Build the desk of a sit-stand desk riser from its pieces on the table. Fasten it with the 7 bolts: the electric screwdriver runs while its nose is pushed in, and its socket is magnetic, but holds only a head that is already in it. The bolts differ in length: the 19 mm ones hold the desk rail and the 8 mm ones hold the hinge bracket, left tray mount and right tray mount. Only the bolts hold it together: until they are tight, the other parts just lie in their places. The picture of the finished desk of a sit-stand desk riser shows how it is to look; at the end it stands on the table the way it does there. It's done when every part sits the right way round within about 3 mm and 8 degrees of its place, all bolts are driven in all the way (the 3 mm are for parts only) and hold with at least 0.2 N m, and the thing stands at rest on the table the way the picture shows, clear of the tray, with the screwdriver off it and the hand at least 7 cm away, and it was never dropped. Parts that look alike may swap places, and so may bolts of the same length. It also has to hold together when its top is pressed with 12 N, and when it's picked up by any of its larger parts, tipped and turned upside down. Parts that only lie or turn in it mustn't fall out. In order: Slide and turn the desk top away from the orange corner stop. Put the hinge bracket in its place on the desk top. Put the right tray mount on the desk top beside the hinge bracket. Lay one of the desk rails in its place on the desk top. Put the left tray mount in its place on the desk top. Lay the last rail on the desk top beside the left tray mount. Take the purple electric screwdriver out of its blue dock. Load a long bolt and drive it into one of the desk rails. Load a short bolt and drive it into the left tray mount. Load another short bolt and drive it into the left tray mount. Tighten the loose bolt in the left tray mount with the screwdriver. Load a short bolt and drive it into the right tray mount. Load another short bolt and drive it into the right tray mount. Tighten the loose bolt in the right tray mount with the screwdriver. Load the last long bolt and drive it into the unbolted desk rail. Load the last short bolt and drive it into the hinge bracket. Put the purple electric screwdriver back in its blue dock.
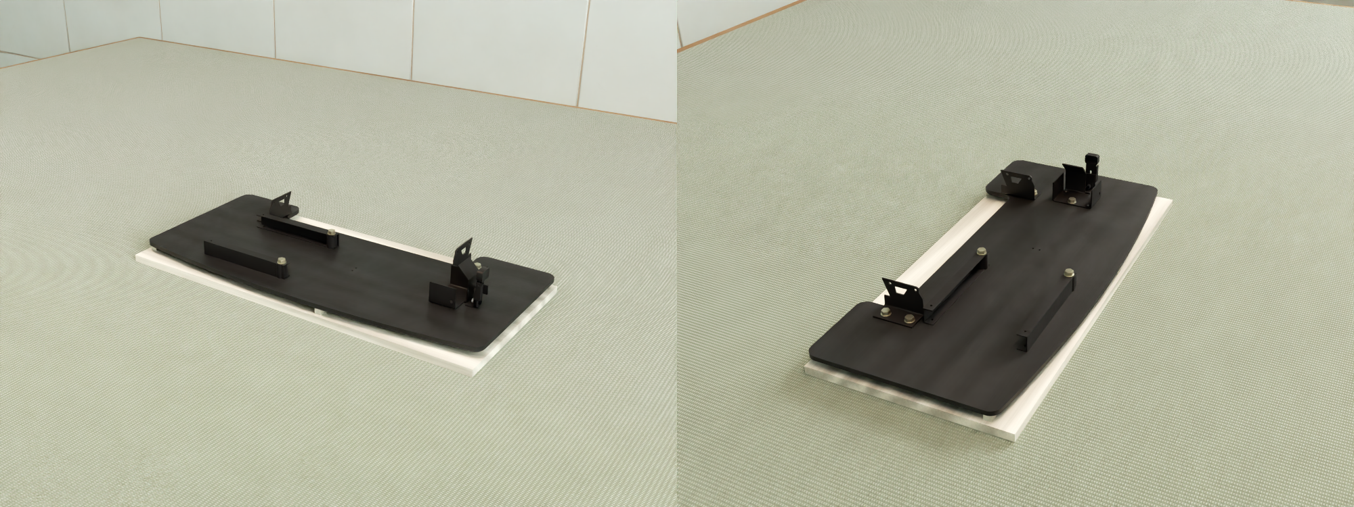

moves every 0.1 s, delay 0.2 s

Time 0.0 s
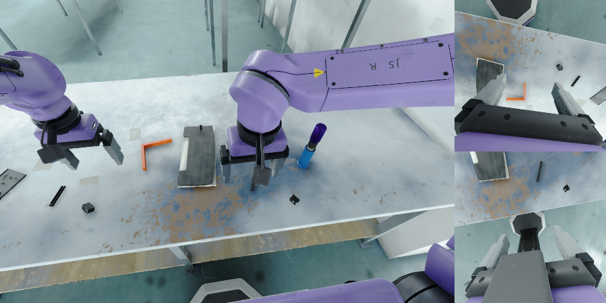C552 R515590313500600501599500515094e595523293 L423597324499600499401499487094e434501252

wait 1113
R501500500 L501500500 B498500496
R503500499500501500500 L504500503500501500500 B494500487
R509500498500503500500 L511500507500503500500 B488500474
R517499496500505500500 L519499512500505500500 B482501460
R523499495500507500500 L526498515500507500500 B477501448
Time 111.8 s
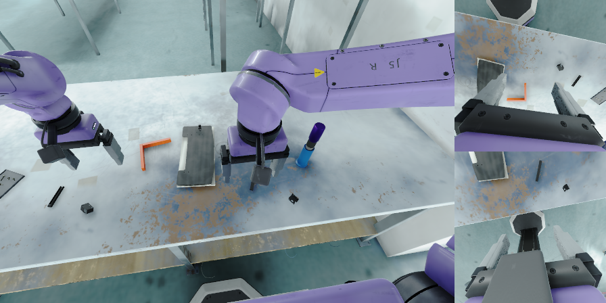C552 R515590312500600501599500515094e596523291 L423597324499600499401499487094e435501251

R526499494500507500500 L530498517500507500500 B473502438
R524500495500507500500 L528499516500507500500 B469502431
R520500495501506500500 L525500515501506500500 B466502426
R515499495500505500500 L519499511501505500500 B465502424
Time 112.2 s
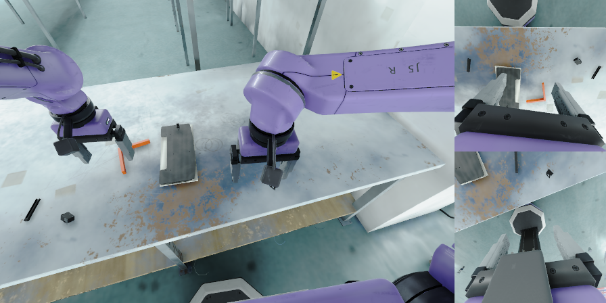C552 R521590312500600501600500508094e600525290 L430597329499600499400499493094e436502255

R511499495500504500500 L515499507501504500500 B465503421
R508499497 L510500505 B465503422
R503500499 L505500503 B467502428
R497500501500499499500 L496500499500499500500 B470502435
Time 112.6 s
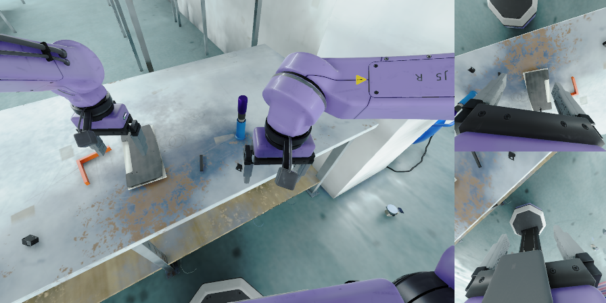C552 R526590311500600501600500502094e606527287 L436597333499600499400499499094e438503259

R490500502500498499500 L489500495500498500500 B474502442
R486500503500497499500 L483501492500497500500 B478501452
R483500504500495500500 L479501489500495500500 B484501466
R479500505500494500500 L474501486500494499500 B490501478
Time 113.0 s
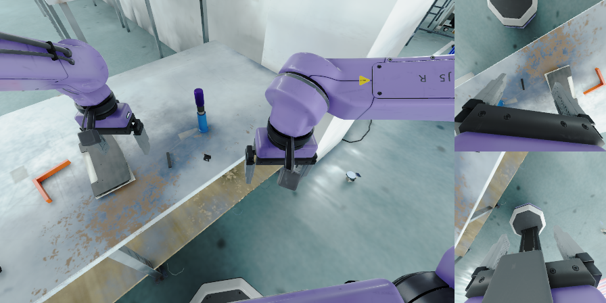C552 R526590311500600501600500502094e606527287 L437597333499600499400499499094e438503259

R476500506500493500500 L471501484500493499500 B495500490
R474501506500492500500 L469501482500492500500 B496500504
R473501505500492500500 L469501479500492500500e497495484 B492500518
R472500503500491500500 L469500476500492500500e547499495 B486500532
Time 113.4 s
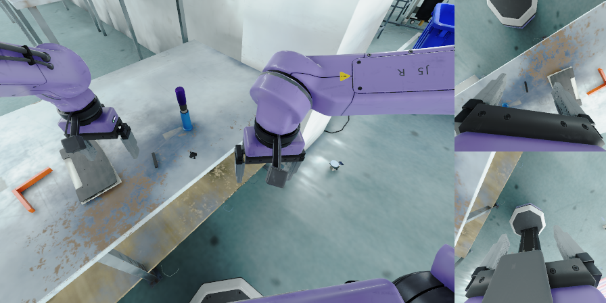C552 R521590312500600501600500508094e600525290 L430597329499600500400499493094e435502256

R472499499501491500500 L470499472500491500500e563503502 B481500545
R473498498501491500500 L470497472501491501500e564506505 B476499556
R475500500500492501500 L473497476501492501500e542506503 B472499566
R476500500500493501500 L474499478500493500500e526505502 B468498573
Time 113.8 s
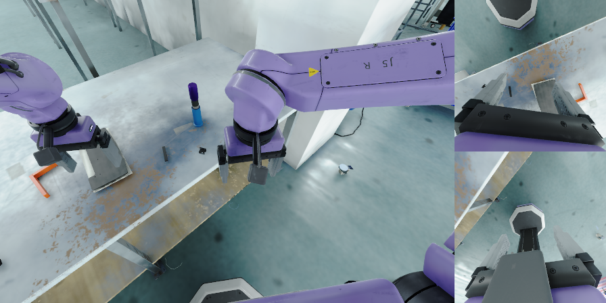C552 R513590313501600501599499517094e593523294 L421598321500600499401499485094e444501252

R478500499500494501500 L478500480500494500500 B466498578
R482499498500495500500 L482499483500495500500e510502501 B465497581
R488499498 L488499486500496500500 B465497581
B466497579
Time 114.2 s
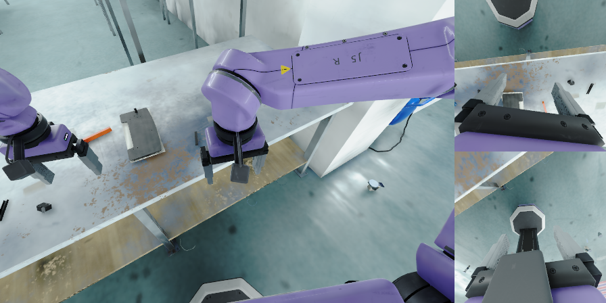C552 R505590313500600501597500525094e586522297 L413597315499600499403499477094e455503253

R501500501 L500500498 B468498573
R506500501500501501500 L505500504500501501500 B471498566
R510500502500502501500 L510500510500503501500e499500501 B474498557
R514501501500504500500 L515500514500504501500 B479499547
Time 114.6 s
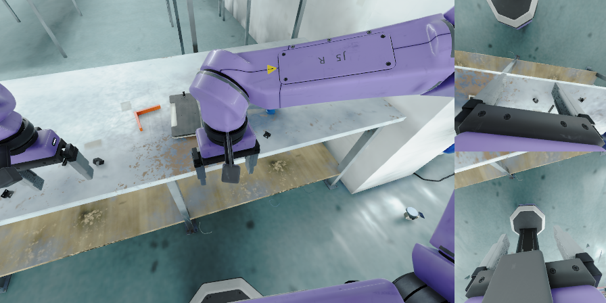C552 R502590313500600501596499528094e583521299 L410597312500600500404500473094e456503254

R519500501500505500500 L519500518500505500500e491498500 B485499533
R523501501500506500500 L523500522500506500500e485497499 B491499520
R525501502500507500500 L526500524500507500500e474495498 B496500509
R523501501500507500500 L525500523500507500500e468495497 B502500508
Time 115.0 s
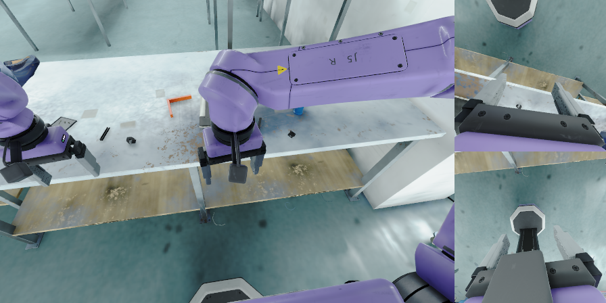C552 R505590313500600501597500525094e586522298 L413597315499600500403499477094e456503255

B509500518
R502500500500501500500 L503500504500501500500e497500500 B516500532
R489500502500497499500 L488501493500497500500e517503501 B521500545
R481501503500495499500 L480501486500495499500e527505502 B526501557
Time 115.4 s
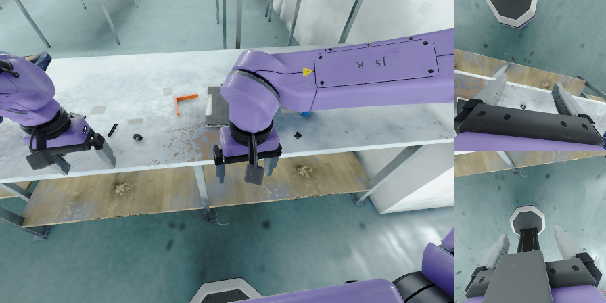C552 R512590313499600502598500518094e592523295 L420597322499600500401499484094e447502254

R479500502500493500500 L478501481500494499500e526505502 B530501567
R479500501500493500500 L479500480500494500500e521504501 B533502572
R482500501500494500500 L482500482500494500500e515503501 B535502577
R486500500500496500500 L485500485500495500500 B537502580
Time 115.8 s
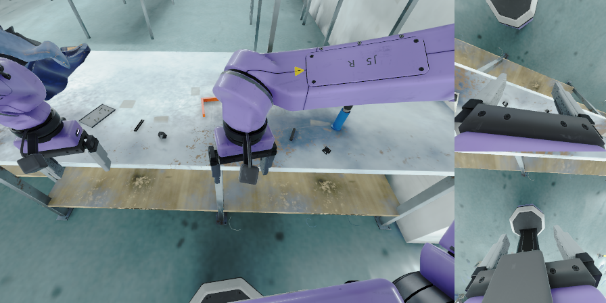C552 R509590313500600502598500522094e589522296 L416597318499600499402499480094e453502254

R489500500500497500500 L489500490500496500500e507502500 B537502580
L493500494 B536502578
L497500497 B534502574
R502499499 L502500500500501500500 B531502568
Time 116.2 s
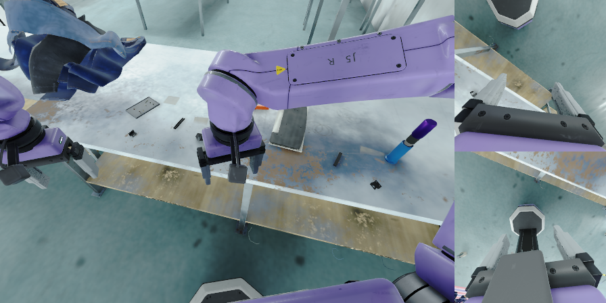C552 R504590313500600501596500527094e585522297 L412597313499600500403499474094e457503253

R506499499500502500500 L506500505500502500500e497499500 B526502559
R511500499500504500500 L511499510500504500500e493498500 B521501547
R516500498500506500500 L516499515500505500500e488497500 B516501534
R520499497500507500500 L521498519500507500500e482496499 B511501521
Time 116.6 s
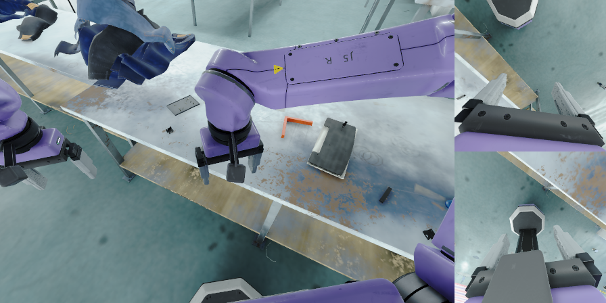C552 R504590313500600501596500527094e585522297 L411597313499600499403499474094e457503253

R523499497500507500500 L525499521500507500500e474495498
R525499497500508500500 L528499523500508500500e465494498 B504500493
R527500496500508500500 L530499523501508500500e464496500 B509500479
R528500497500509500500 L531499525501509500500e468499504 B515500465
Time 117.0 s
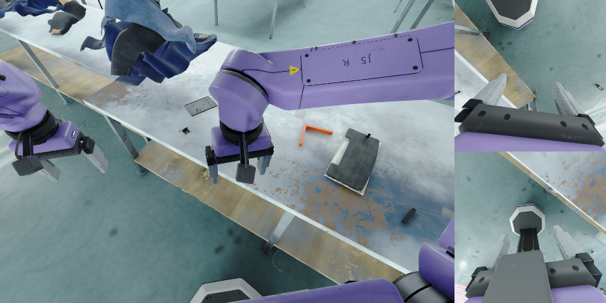C552 R509590313500600501598500521094e590522295 L417597318500600499402499480094e453502253

R527502499500509500500 L531500527500509500500e475502508 B521499454
R526501499500508500500 L530501526500509500500e482503510 B527499443
R524500497500508500500 L529500522500508500500e488504511 B531499435
R521500496500507500500 L525500517500507500500 B534498428
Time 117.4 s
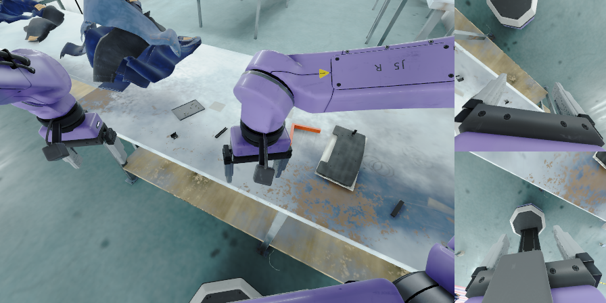C552 R517590312500600501599500512094e598524293 L426597326499600499401499489094e443502255

R517500495500506500500 L522499514500506500500e496504510 B536498422
R514500496500505500500 L518499511501505500500 B537497421
R510500498 L513500508 B537497421
B536498424
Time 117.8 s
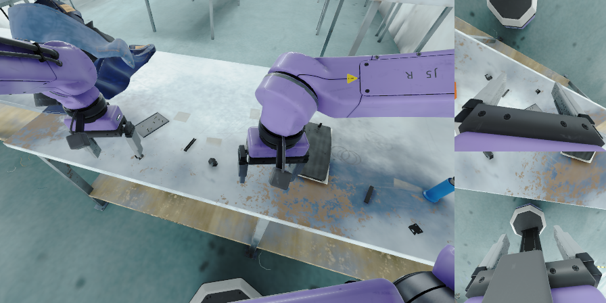C552 R524590311500600502600500504094e604526289 L434597332499600499400499497094e440503258

R501500499 L501500500500500500500 B534498430
R496500500500498499500 L495499496500499500500e495499498 B530498436
R493499501500497500500 L491499493500497500500 B526498445
R489499502500496500500 L486499489500496500500 B520499458
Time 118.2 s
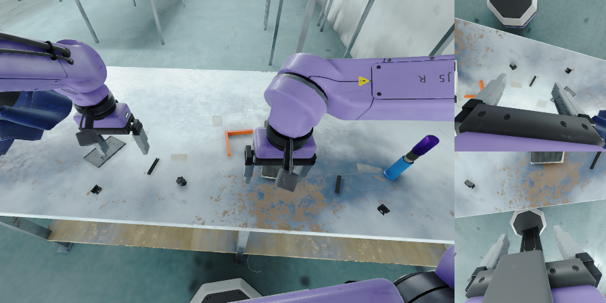C552 R526590310500600501600500501094e607527286 L437597334499600499400499500094e440503262

R484499502500495500500 L480499485500494500500 B514499471
R480499502500493500500 L475499482500493500500 B508500483
R477499502500492500500 L473499479501493500500
R478500502500493500500 L474500480501493500500
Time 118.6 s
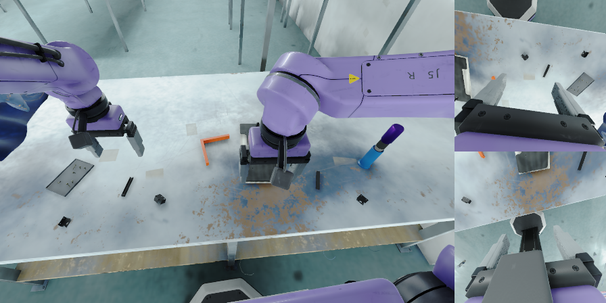C552 R524590311500600501600500504094e603526288 L434597332499600499400499497094e437503258

R481500502500494500500 L479500483500494500500
R487500501 L485500488
R493500502 L492500494
L496500497500499500500
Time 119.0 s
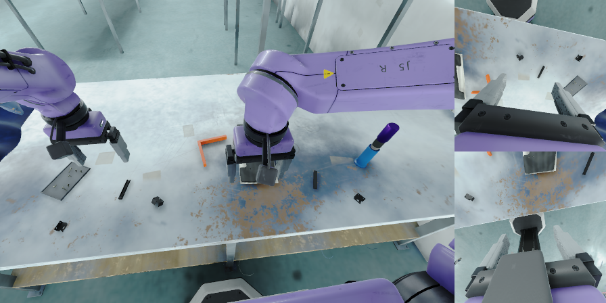C552 R517590312500600501599500512094e597524293 L426597326499600500401499489094e435501253

R499500500
hold
hold
hold
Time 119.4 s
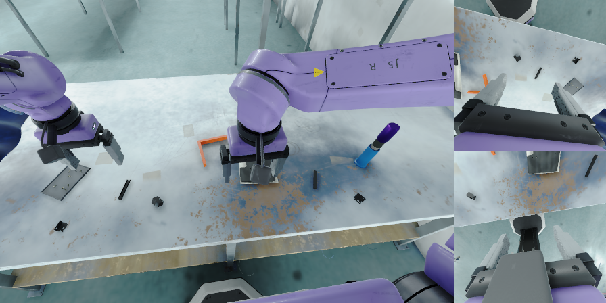C552 R515590313500600501599500514094e595523293 L423597324499600500401499487094e434501251

hold
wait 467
R499501504502501501500
R498502511505503502500
R495503522510505503500
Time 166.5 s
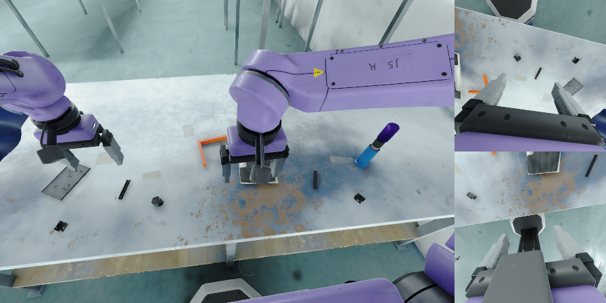C552 R515590313500600501599500514094e595523293 L423597324499600500401499487094e434501252

R493504534515508506500
R490504546520510508500
R487501556524511512500e500499499
R483497564528512515500
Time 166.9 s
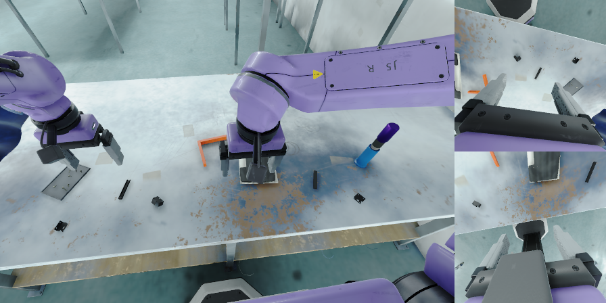C552 R514591318497600509599502510094e595524294 L423597324499600500401499487094e434501252

R480492569530511520500e500498498
R476486570532509524500e500499498
R472479567531505527500e501499497
R468474559530500530500e501499498
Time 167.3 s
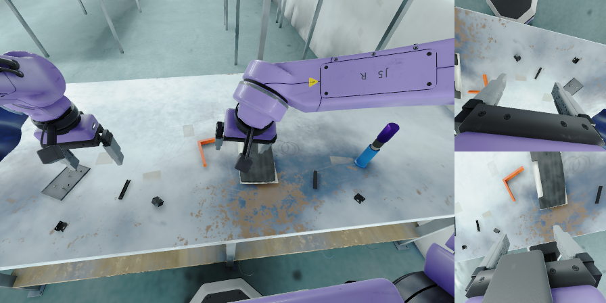C552 R509591336487592536599515500094e595524294 L423597324499600500401499487094e434501252

R465472547526494532500e502499498
R463474531522487531500e503499498
R464480513516479528500e504500497
R468491495510472523500e505501497
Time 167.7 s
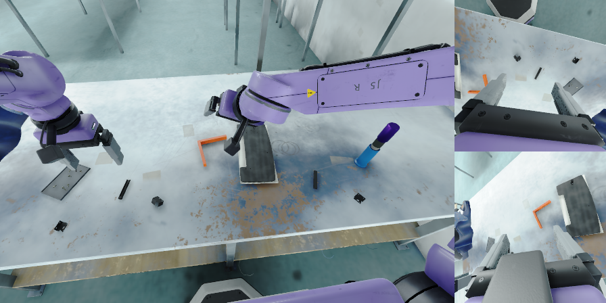C552 R502586353467572561592539503094e595523293 L423597324499600500401499487094e434501251

R477505478504467515500e508502497
R489522464498465506500
R503539454493465496500e510505497
R519554449489466487500e510504496
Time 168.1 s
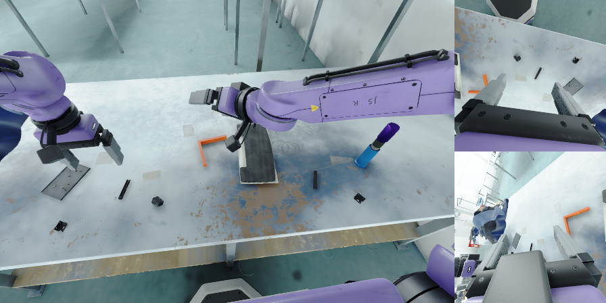C552 R490581357433546558571562533094e595523292 L423597324499600500401499487094e435501252

R536566448486470478500e508503496
R553573451484474470500e508502496
R567575458484480465500e507502496
R579572466486485461500e506502496
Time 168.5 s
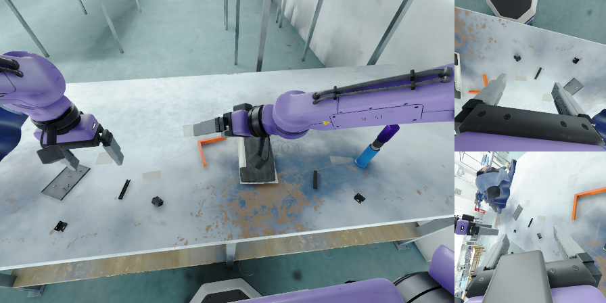C552 R493594343421555526560561552094e599524291 L423597324499600500401499487094e434501252

R586565475488490459500e505502497
R589556483492494459500e505501497
R587545491495497461500e504501498
R581535496498499464500e503500498
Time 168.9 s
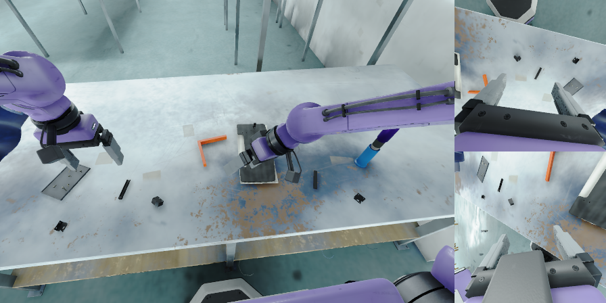C552 R511614333440580504568548556094e602525290 L423597324499600500401499487094e434501252

R572526501500501468500e502500498
R561518503502502473500e501500499
R548512504502502479500e500500499
R533507503502501485500
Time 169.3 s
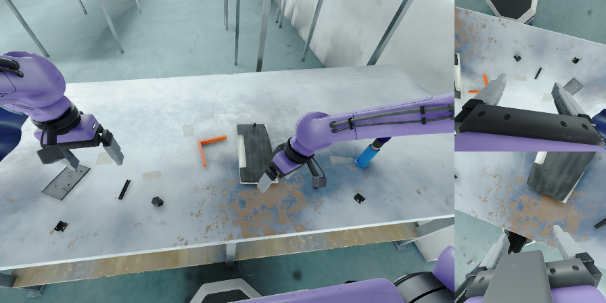C552 R537627330476597498580521557094e603526289 L423597324499600500401499487094e434501252

R520504502e499499500
R510501501501500495500
hold
hold
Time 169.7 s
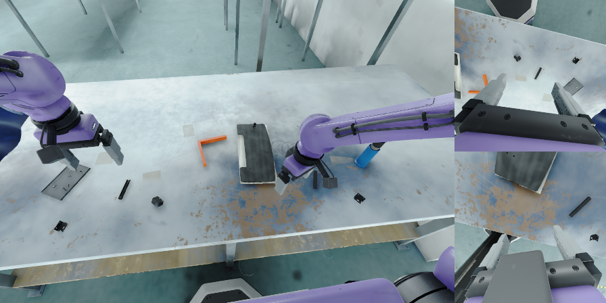C552 R551631331497600500583502555094e603526289 L423597324499600500401499487094e434501252

hold
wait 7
L501501501500502500500
L505505503498505501500
L511512506497512502500e498505515
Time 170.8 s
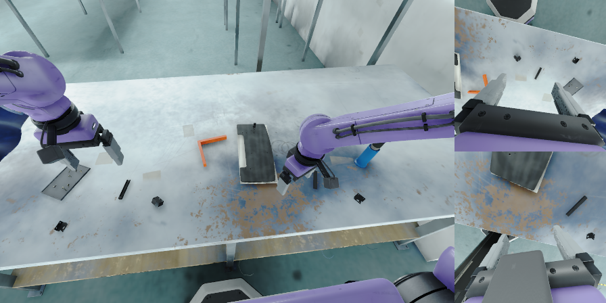C552 R553631331500600501583499555094e603526289 L423597324499600500401499487094e434501252

L519519510495519503500
L528527514493527503500e494513532
L538534518492534503500e492518540
L548540519492540501500e490524547
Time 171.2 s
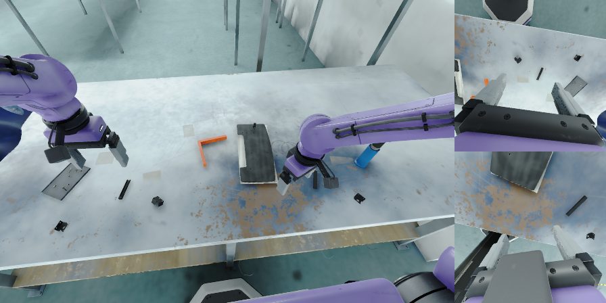C552 R553631331500600501583499555094e603526289 L425599325498600498400498494094e434502255

L559545521493545499500e491531551
L569548521494548496500e491538554
L579549520496550493500e490545556
L586547519498551489500e489552555
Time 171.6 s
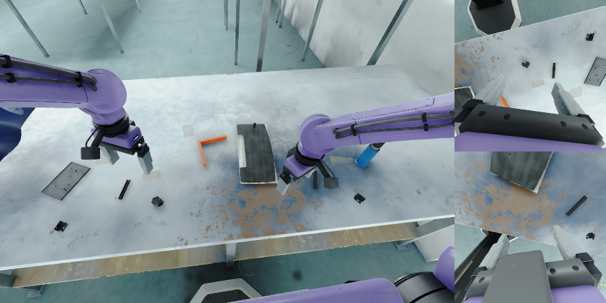C552 R553631331500600501583499555094e603526289 L439611331492599490407497536094e432509269

L591543518500549485500e489558552
L593537517503546481500e489564547
L591530517505541479500e489567541
L585523519507535477500e489569534
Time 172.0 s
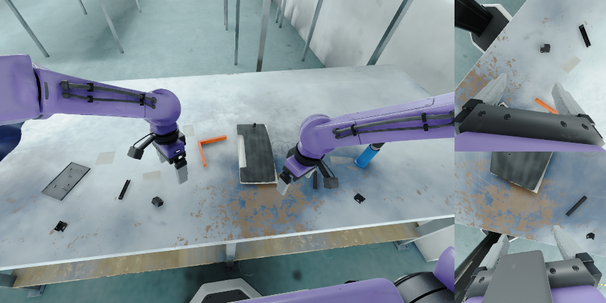C552 R553631331500600501583499555094e603526289 L461625337494599488434505575094e429524286

L575517521509529477500e490569528
L563512524510522478500e490567521
L549509526510517480500e490563515
Re500501501 L537508526509511482500e491557509
